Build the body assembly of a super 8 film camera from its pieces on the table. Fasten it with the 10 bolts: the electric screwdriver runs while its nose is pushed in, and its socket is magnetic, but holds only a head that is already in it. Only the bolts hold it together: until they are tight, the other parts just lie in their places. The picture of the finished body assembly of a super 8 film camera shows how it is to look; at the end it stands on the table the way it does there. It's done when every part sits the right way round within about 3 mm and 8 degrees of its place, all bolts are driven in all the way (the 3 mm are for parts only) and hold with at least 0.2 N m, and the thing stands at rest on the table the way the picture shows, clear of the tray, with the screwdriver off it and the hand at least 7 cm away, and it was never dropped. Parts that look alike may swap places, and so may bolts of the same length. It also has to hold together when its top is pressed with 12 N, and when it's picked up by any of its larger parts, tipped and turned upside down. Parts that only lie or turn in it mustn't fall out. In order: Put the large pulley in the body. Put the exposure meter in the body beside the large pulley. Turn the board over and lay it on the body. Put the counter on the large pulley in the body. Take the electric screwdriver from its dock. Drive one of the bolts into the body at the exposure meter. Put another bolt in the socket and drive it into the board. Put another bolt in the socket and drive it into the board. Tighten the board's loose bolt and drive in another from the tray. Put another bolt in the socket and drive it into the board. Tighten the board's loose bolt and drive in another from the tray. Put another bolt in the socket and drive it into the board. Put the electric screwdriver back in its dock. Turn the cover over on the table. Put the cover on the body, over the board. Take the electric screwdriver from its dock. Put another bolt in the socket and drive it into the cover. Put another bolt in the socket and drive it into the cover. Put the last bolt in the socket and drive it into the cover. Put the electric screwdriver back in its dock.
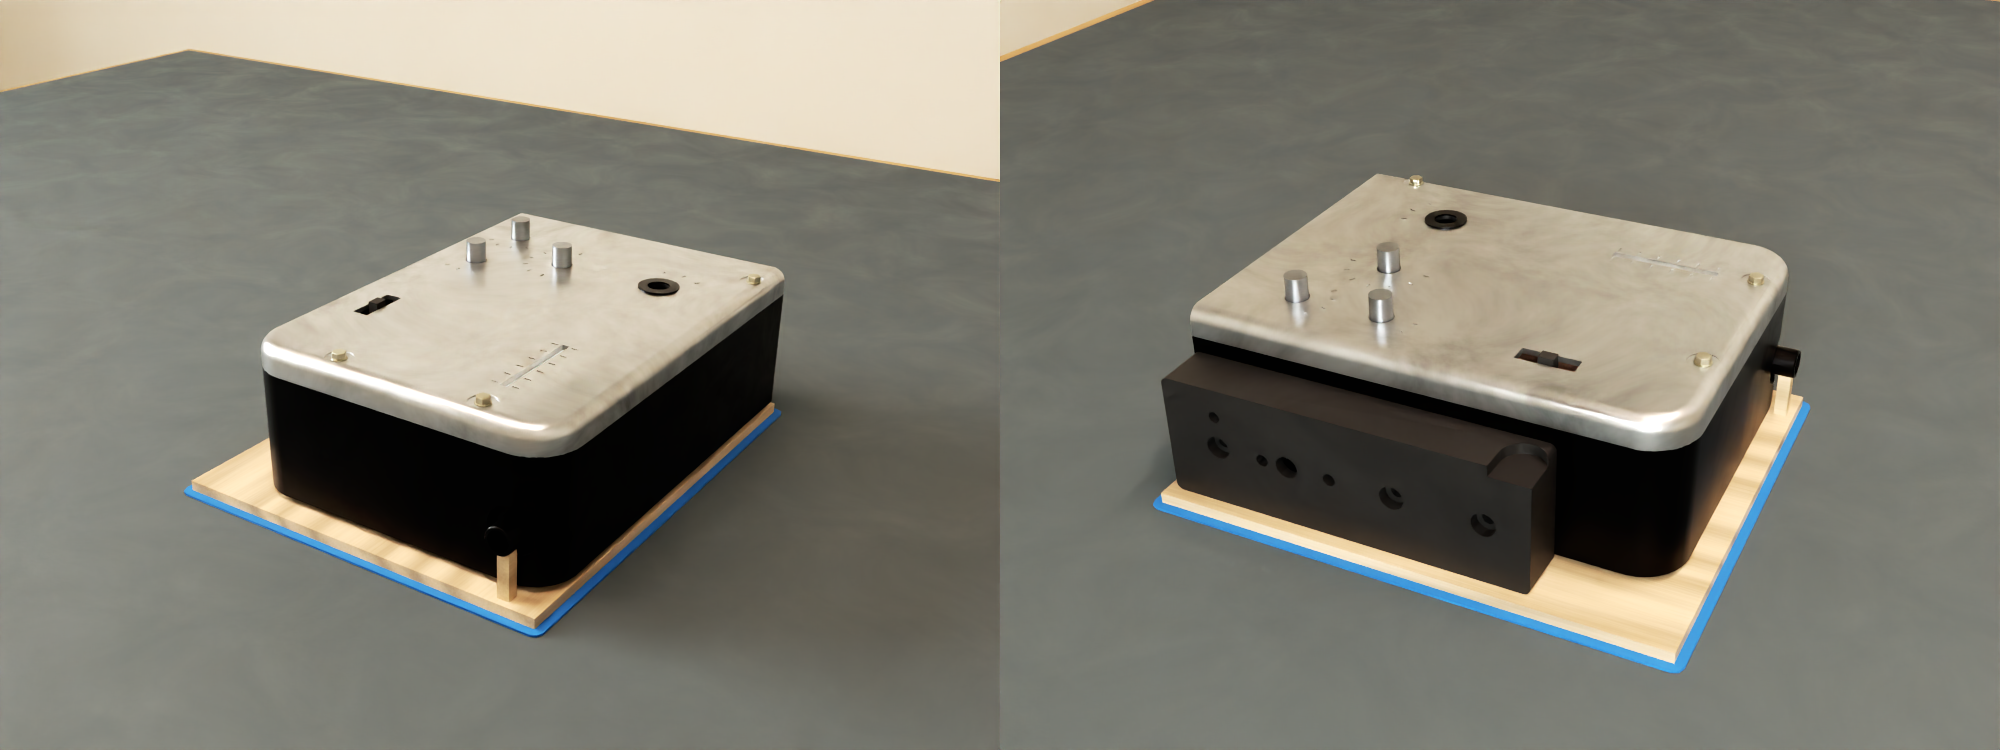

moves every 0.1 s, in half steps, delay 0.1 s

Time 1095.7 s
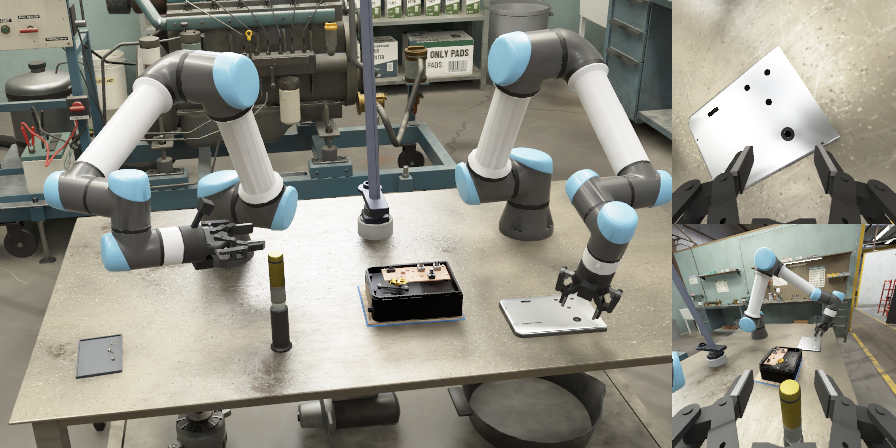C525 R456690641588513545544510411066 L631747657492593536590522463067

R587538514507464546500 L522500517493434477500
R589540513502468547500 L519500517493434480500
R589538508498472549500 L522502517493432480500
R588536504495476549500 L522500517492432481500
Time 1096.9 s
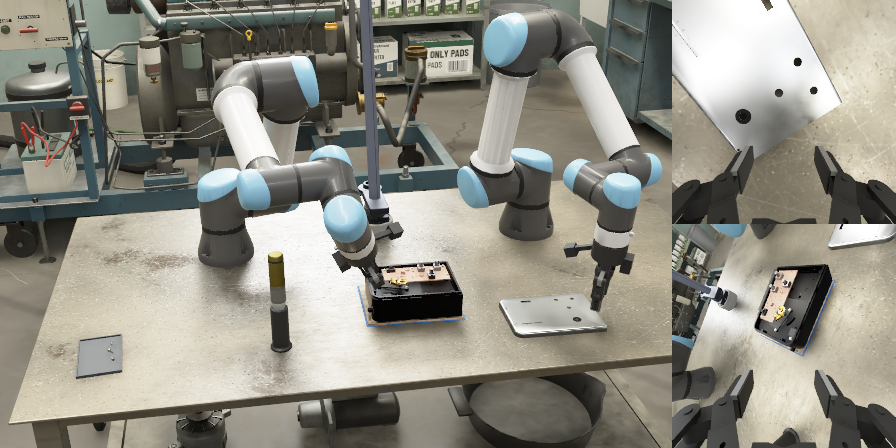C525 R515713645514574565544554428066 L645748668496600509539493592066

R591532510473504522500 L514500521492442494500
R593532514473506519500 L513506515494454495500
R591526517472506514500 L508512509495472496500
R588522520471506511500 L504516505497486498500
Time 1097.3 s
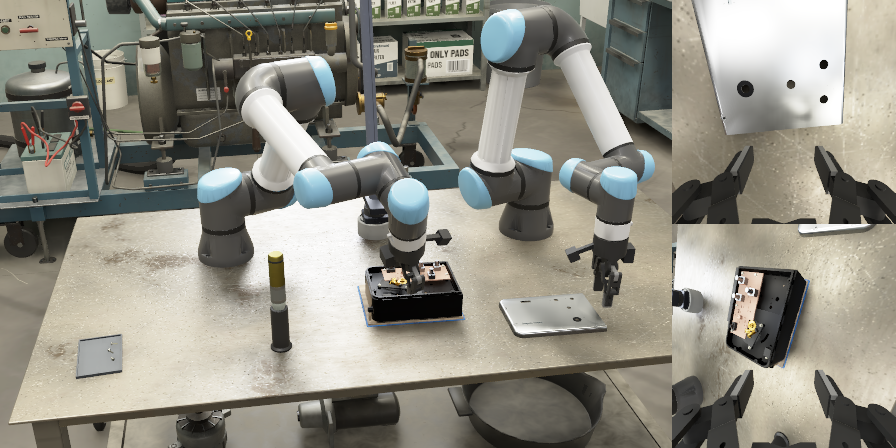C525 R537720648500588547532545417066 L648749672499600501493499600066

R591520522471508511500
R592520525472510506500
R590524531473510502500
R586524536474510500500
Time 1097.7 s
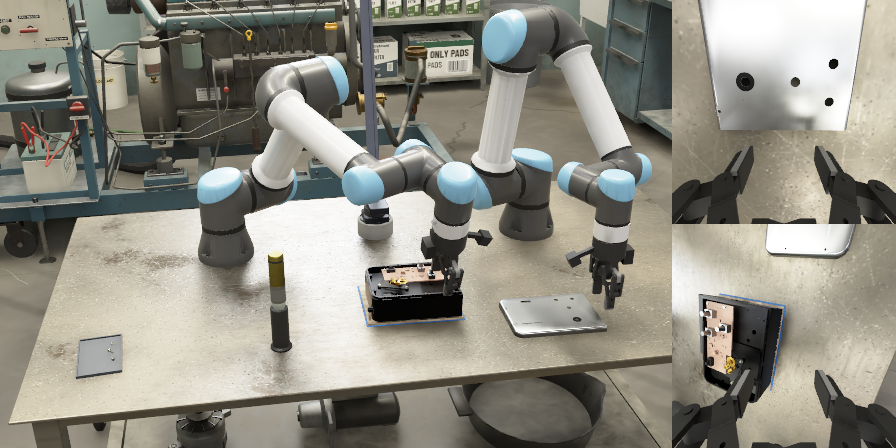C525 R557725653496596529524529407066 L649750673500600500489500599066

R585524538476510499500
R583522536475512496500
R582528535475512496500
R572536531478510496500
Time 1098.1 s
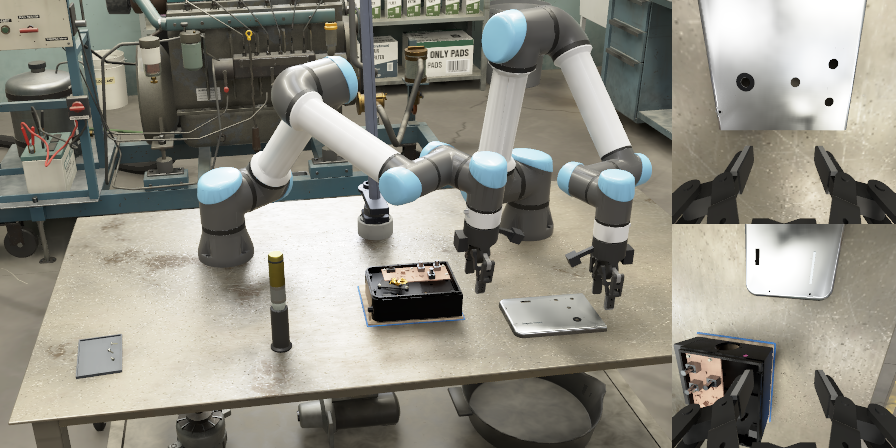C525 R576730661498599511516512402066 L649750673500600500490500599066

R557552524482508497500
R538566516488506499500
R520572510494502498500
R505564504
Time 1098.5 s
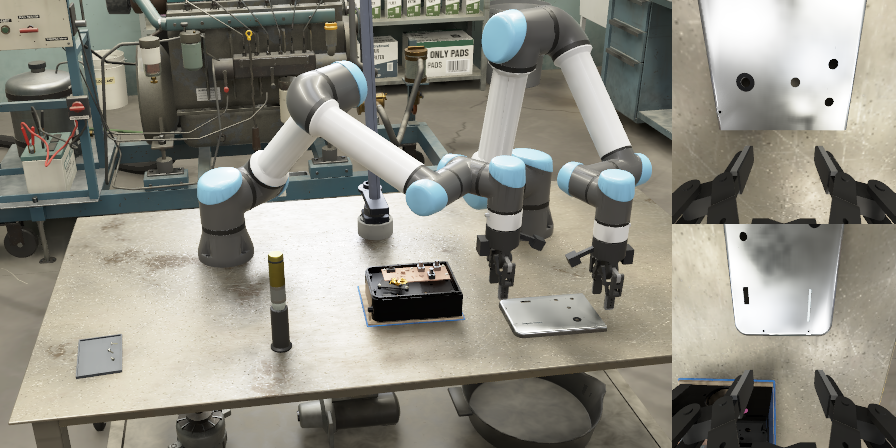C525 R588742666499600501510501401066 L649750673500600500490500599066

R497546500
R494530501
R496512499
hold
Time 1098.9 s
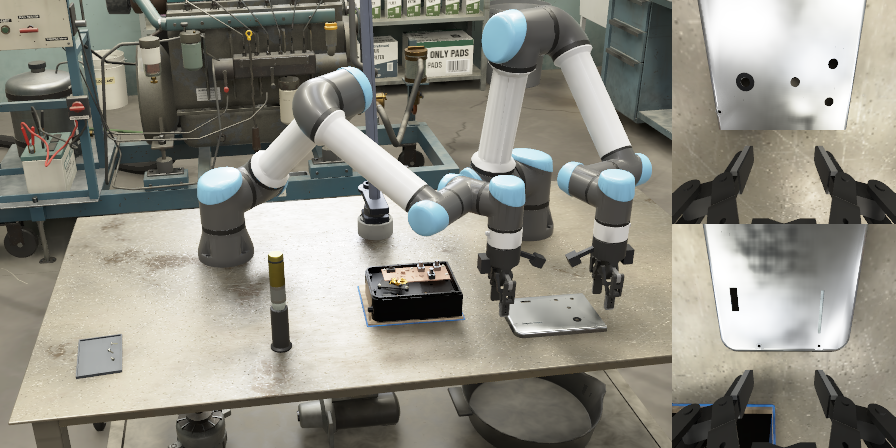C525 R588750666500600500511500401066 L649750673500600500490500599066

hold
R500500500
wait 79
R501506498 L500506500
R504520498 L497518498
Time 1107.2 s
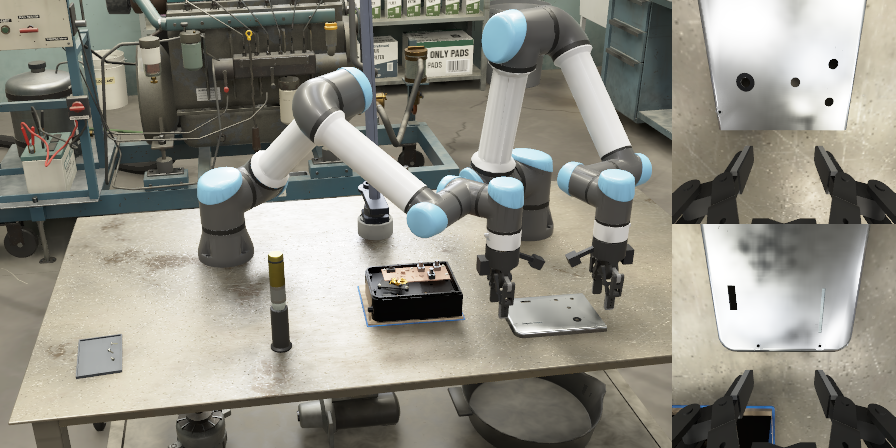C525 R588751666500600500511500401066 L649751673500600500490500599066

R506530499 L494530498
R506532502 L494536501
R508524503 L494530501
R508514503 L493514500
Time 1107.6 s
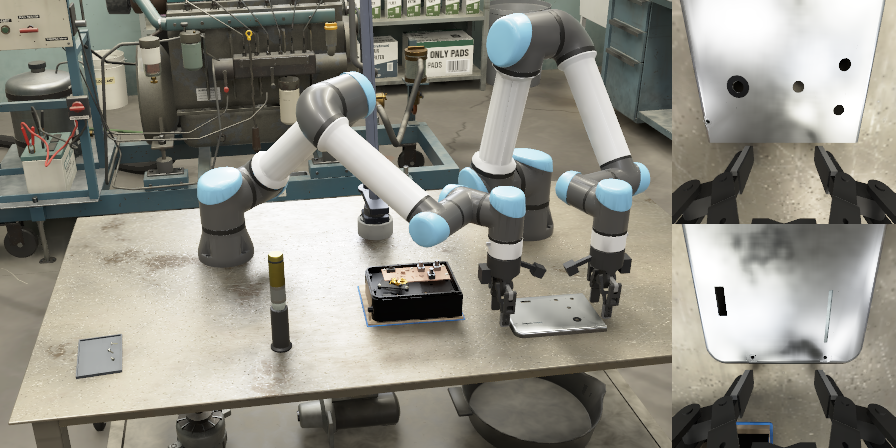C525 R589757666500600500511500401066 L647757673500600500490500599066

R509506502 L491502498500500500500
R507502500 L491500498
R507502500 L491500498
hold
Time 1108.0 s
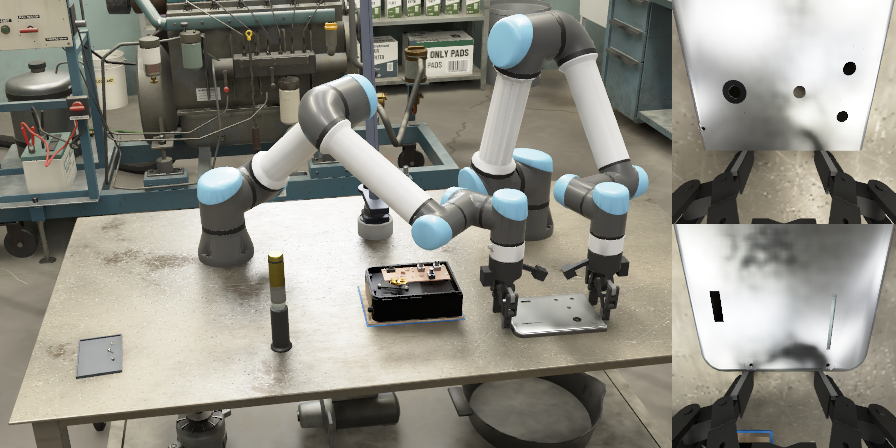C525 R590758666499600500510500401066 L647758673501600500490500599066

R509502502
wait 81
R509500502
R509494502 L490492500
R509482502 L490480500
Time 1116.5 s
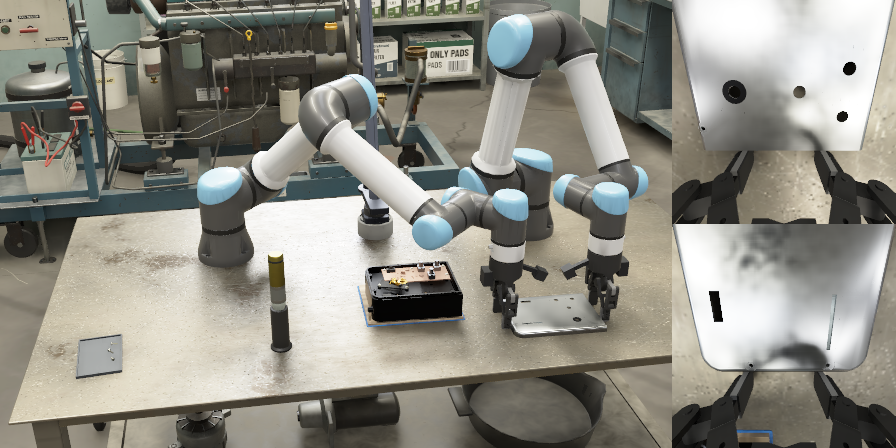C525 R589758666499600500510500401066 L647757673501600500490500599066

R509464502 L490464500
R510448503 L491452498
R509440502 L491440498
R507436500 L490434500
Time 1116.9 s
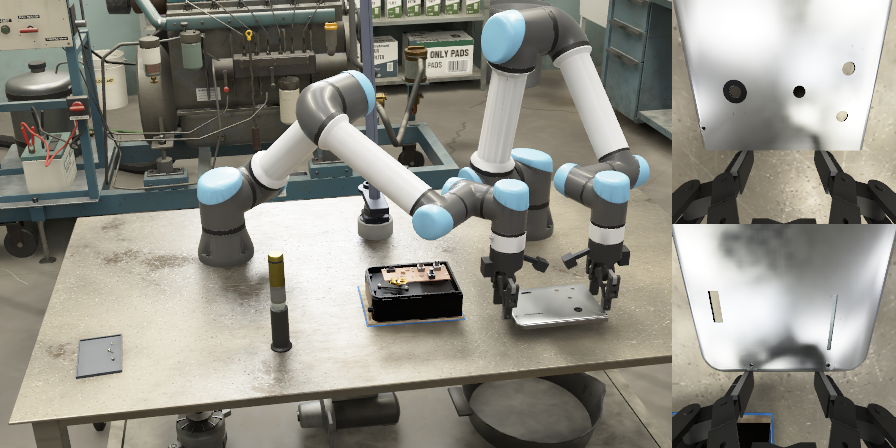C525 R589749666499600500510500401066 L647748672501600500489500599066

R500432503 L484432501
R491434508 L476436502
R472440514 L456446504
R453456519 L433462509
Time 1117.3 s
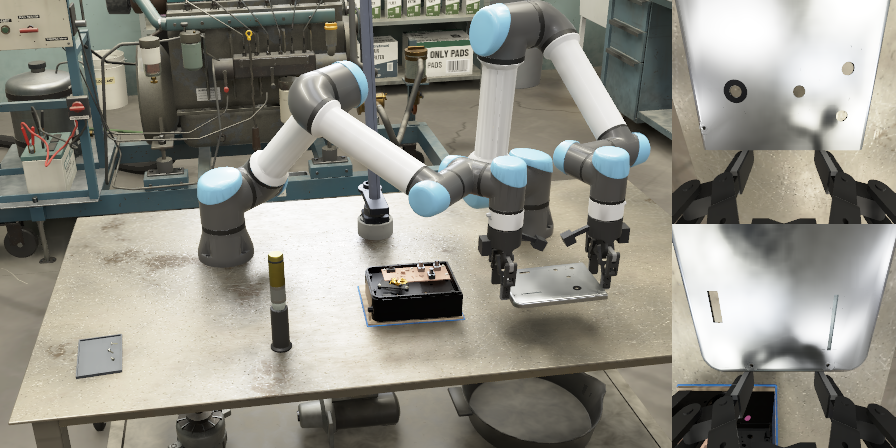C525 R587737667499600500510500401066 L644735673501600500490500599067

R436474521 L415478512
R426488521 L405492515
R422494523 L401498517
R420494525 L398496517
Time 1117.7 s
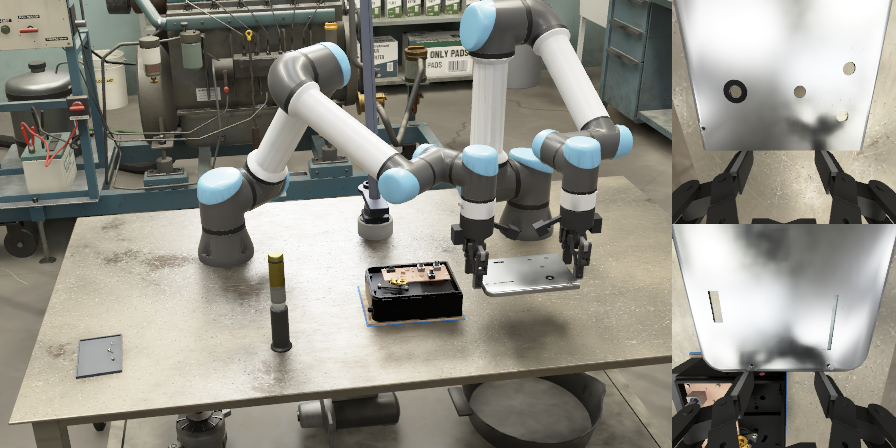C525 R570733671499600500510500400066 L628732676502600500490500600067

R419492523 L398496517
R421492520 L399498516
R421494520 L397500516
R423498521501500498500 L397504516499500504500
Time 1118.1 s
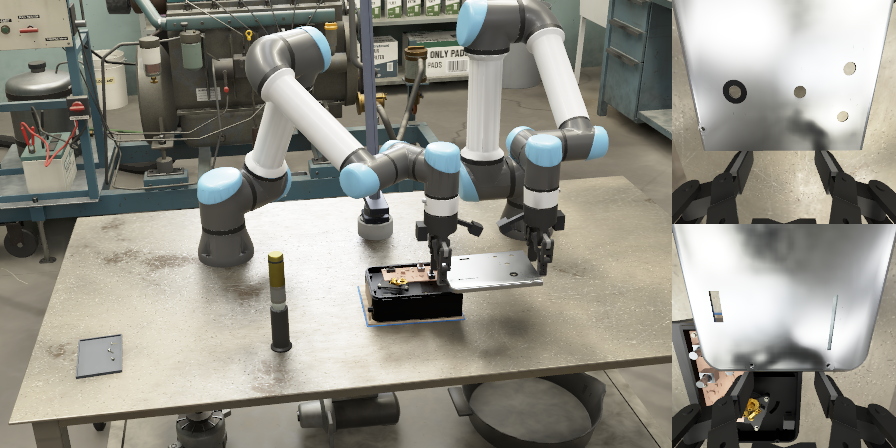C525 R548733675499600499510499401066 L606732681502600501490500599067

R426498521 L398504517
R429496521 L401504520
R426494521 L402500523
R424496520 L400494521
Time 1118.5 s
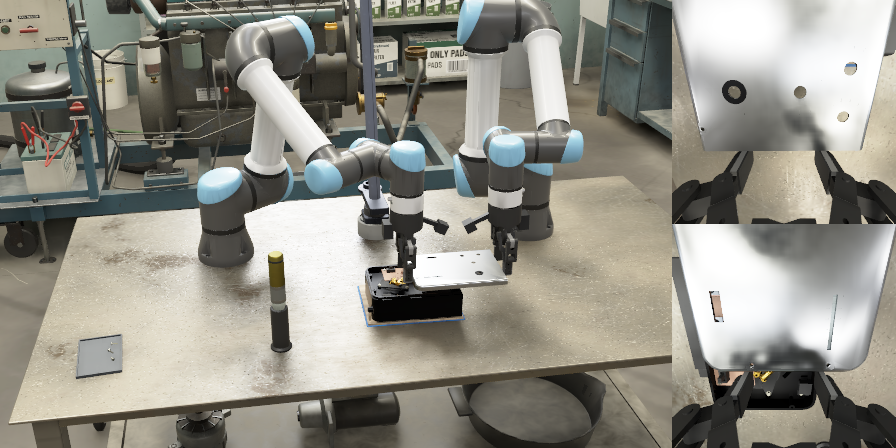C525 R530733679499600499510499401066 L587733685502600501489500599067

R427498517 L404492520
R431498515 L408496518
R447506513 L427508512
R468516508 L448520508
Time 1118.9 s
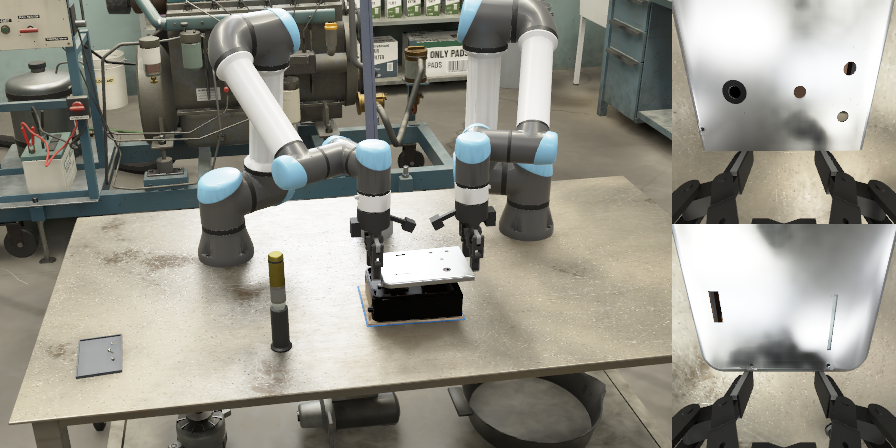C525 R514734682499600499511499401066 L571733689503600500489500599067

R488522506 L469522504
R502518501 L483520499
R507508500
L491502498
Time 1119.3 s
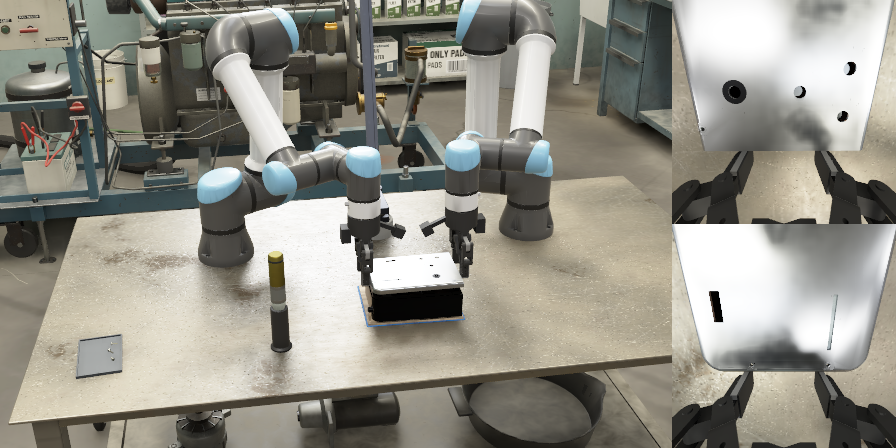C525 R511738683499600500511500401066 L568737689502600501489499599067

hold
R507498500
L490498500
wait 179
R510498500
L492498497
R509500502 L491500495
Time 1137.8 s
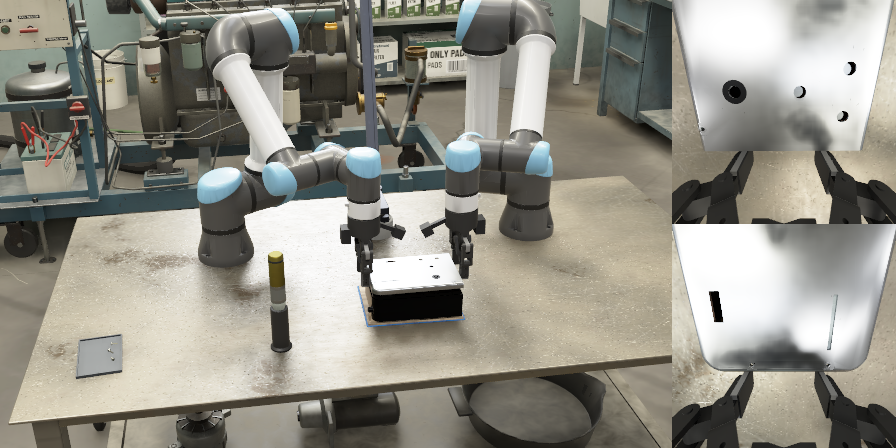C525 R511738683499600500510500401066 L568737689502600501490500599067

R507502500 L489500494
R507502500 L488502496
R509502502 L490502497
L491502495
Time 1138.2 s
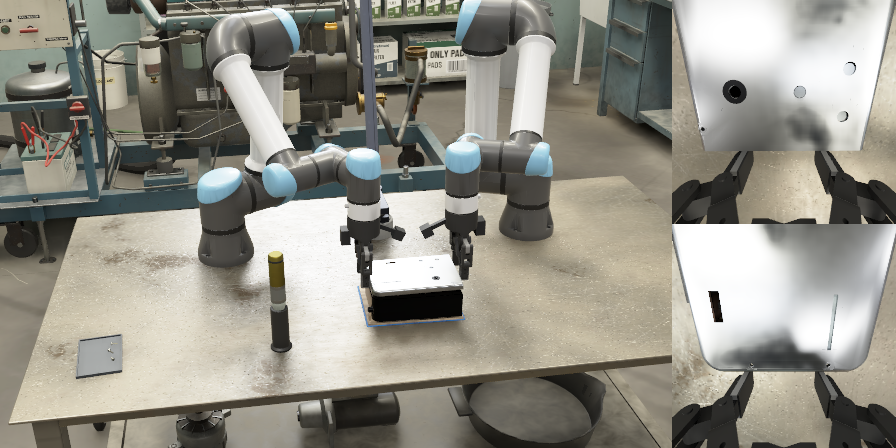C525 R511739683499600500510500400066 L568738689502600501490500600067

R509500502
hold
hold
hold
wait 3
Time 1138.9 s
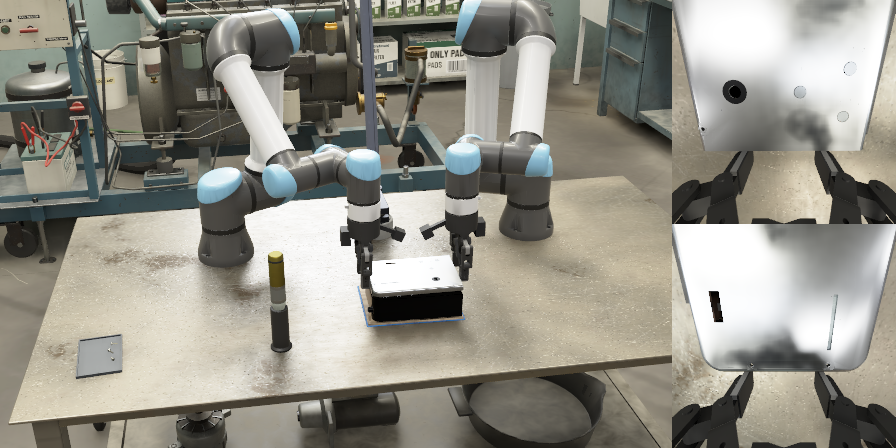C525 R511739683499600500509500400066 L568739689502600501491499600067

hold
hold
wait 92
R509500502 L490500497
R509502502 L490502497
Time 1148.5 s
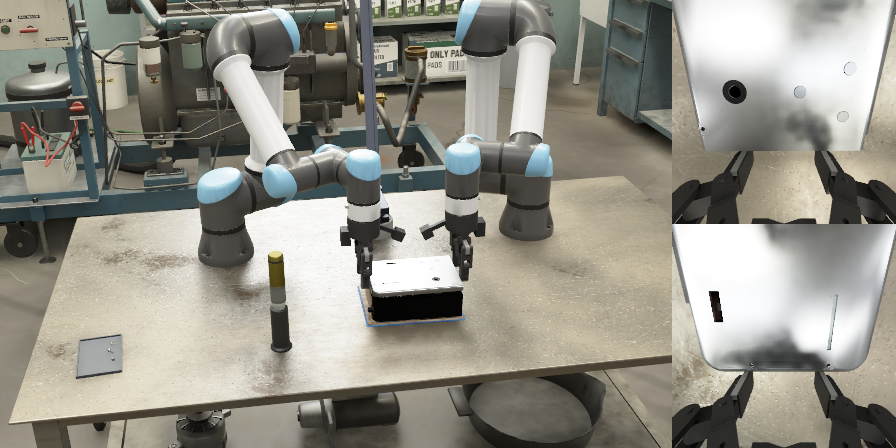C525 R511739683499600500509500400066 L568739689502600501491500600067

R509504502 L492504497
R509504502 L492506497
R509504502 L491506498
R507506500 L491504498
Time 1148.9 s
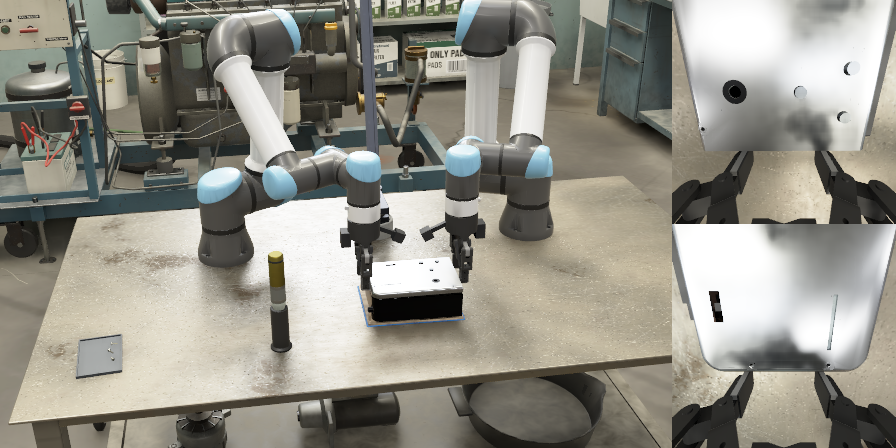C525 R511740683499600500509500400066 L568740689502600501491500600067

R509504502 L492502497
R509504502 L492502497
hold
L492500497
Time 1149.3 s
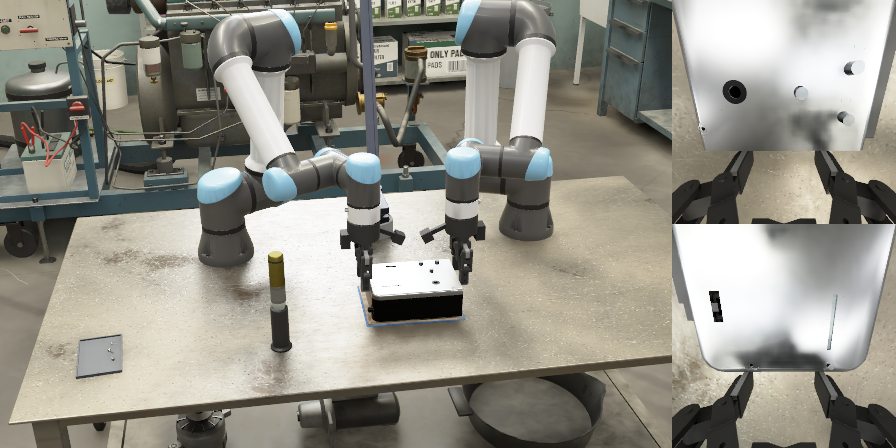C525 R511741683499600500509500400066 L568741688502600501491500600067

hold
hold
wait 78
R506502502 L494498498
R502502501 L497498498
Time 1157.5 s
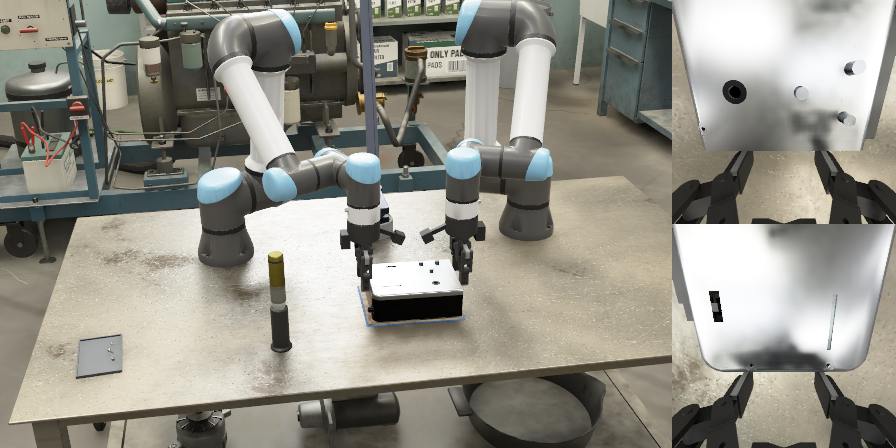C525 R511741683499600500509500400066 L568741688501600500491500600067

R496502502 L502496497
R492498501 L507494498
R490486500 L510490500
R492470501 L508476503
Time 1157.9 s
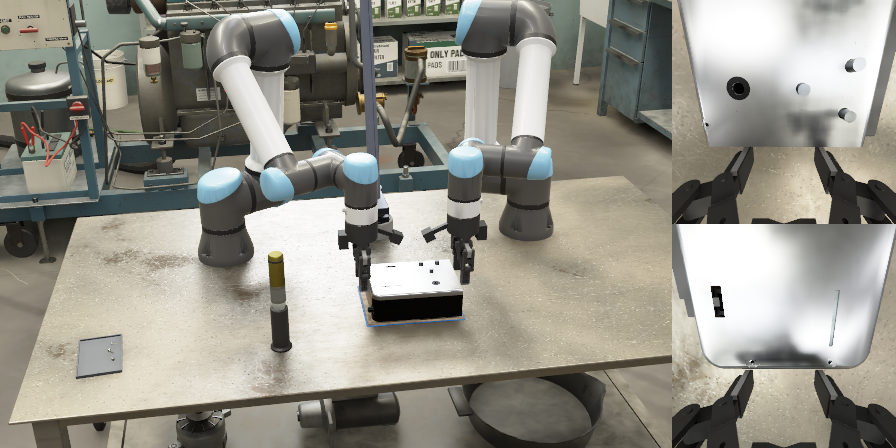C525 R509740683500600500510500400066 L569740688500600500490500600066

R494464501 L506468502
R496470499 L504470501
R498482499 L503482500
L500492500
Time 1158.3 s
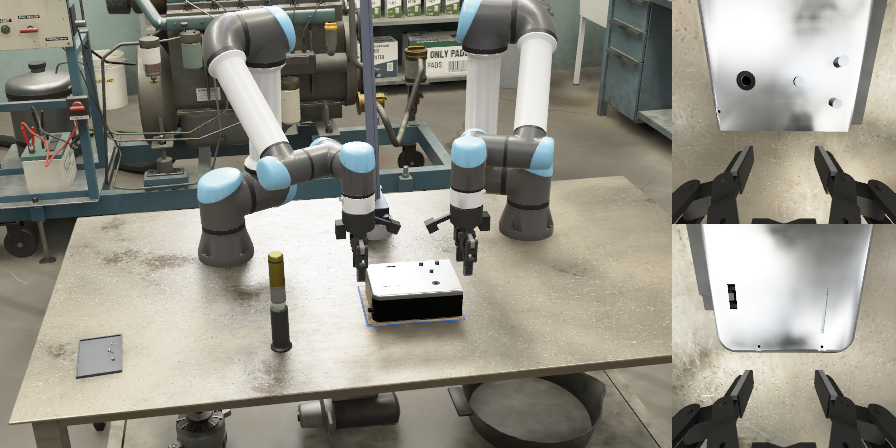C525 R508734683500600500510500400066 L570734688500600500490500599066

R500498500
hold
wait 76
R500486500
R500470500
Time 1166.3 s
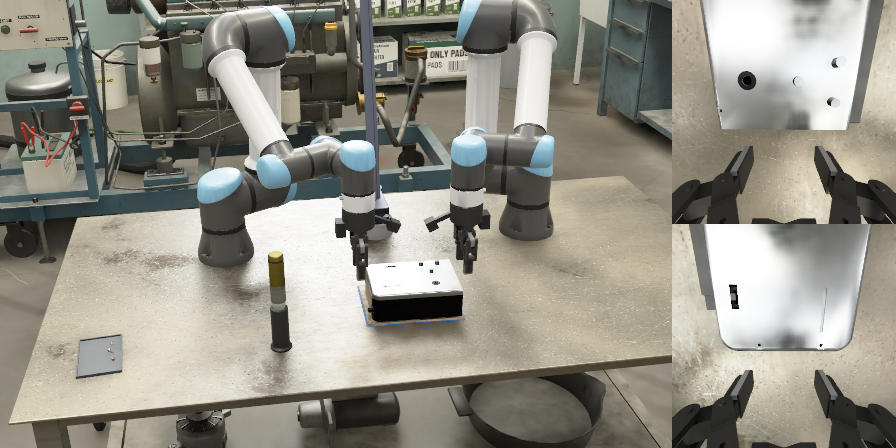C525 R508734683500600500510500400066 L570734689500600500490500599066

R501444498
R502420497
R502404497
R501404498502500501490
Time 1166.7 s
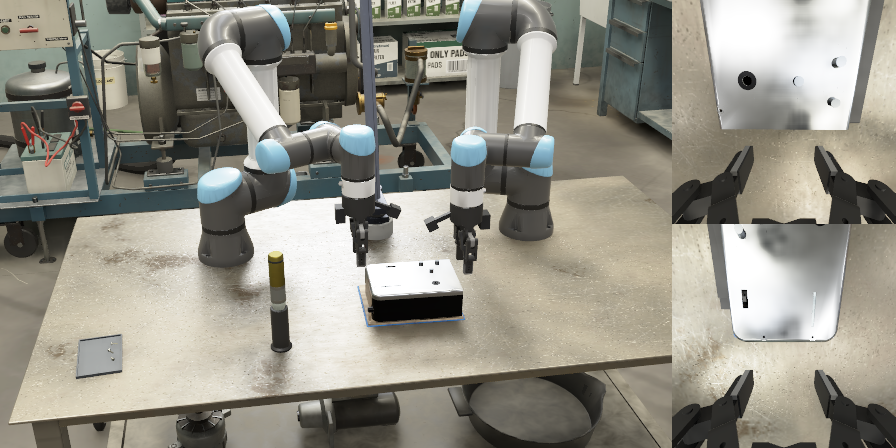C525 R508720683500600499510499401066 L570734688500600500490500599066

R497404500504498501500
R491406498507496500500
R471426488525488497500
R447458477549478492500
